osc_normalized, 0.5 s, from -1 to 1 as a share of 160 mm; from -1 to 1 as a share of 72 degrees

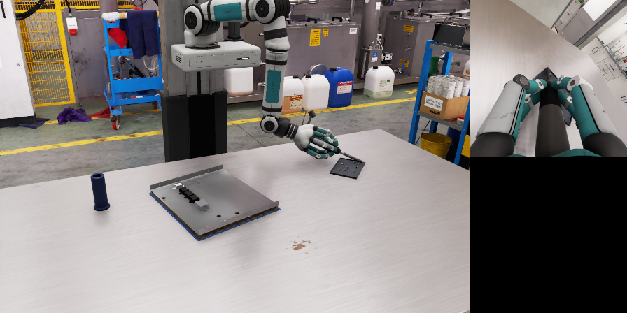R 523 349 53, 51 78 -35, 77 -60 -21, 22, tips 0 -19 146, 20 -5 146, 11 16 146, -10 15 145, -17 -5 146. Base. Camera 1704 -528 650, -85 35 -40, 38 93 0

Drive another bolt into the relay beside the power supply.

[-0.074, -0.135, 0.084, -0.014, -0.012, 0.010, 0.70, 0.000, 0.000, 0.000, 0.000, 0.000, 0.000, 0.000, 0.000, 0.000, 0.000, 0.000, 0.000, 0.000, 0.000, 0.000, 0.000, 0.000, 0.000]
